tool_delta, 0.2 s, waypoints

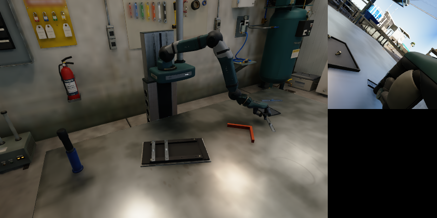R 595 589 934, 39 89 -23, 76 -45 -46, 0, tips 21 44 80, 18 45 124, 6 44 74. Base. Camera 600, -2 47 88, 100 5 0

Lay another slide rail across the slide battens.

R508520509500500499500t500500500i499503501m500500500 B500500500
